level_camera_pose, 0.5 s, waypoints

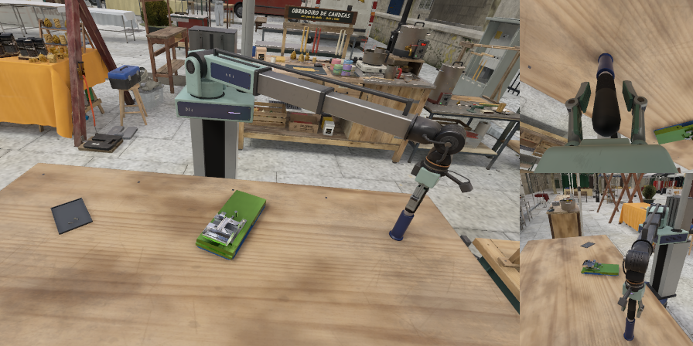R 545 522 643, -1 100 0, -73 -1 -68, 54. Base. Camera 686, 4 57 82, 100 -8 0
R636630411499600500427499432054 B500500500

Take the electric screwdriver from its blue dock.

R636630411500600499426499432000
